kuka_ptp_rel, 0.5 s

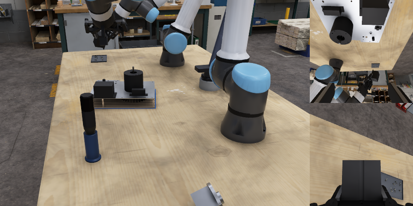R joints -12 -23 150 163 96 -30, 444 -392 186, 55 -24 -80, 16 -91 38, 49. L joints 0 -2 108 90 42 72, 471 106 295, -18 -74 -65, 98 -22 -3, 85. Camera 562 1199 510, -22 -88 -41, -97 24 0

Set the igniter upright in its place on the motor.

R: PTP_REL {A1 15.84, A2 6.31, A3 -2.33, A4 10.66, A5 1.92, A6 -1.79}
R: GRIP(38.8)
L: PTP_REL {A1 4.73, A2 6.74, A3 -2.04, A4 3.32, A5 -9.64, A6 33.68}
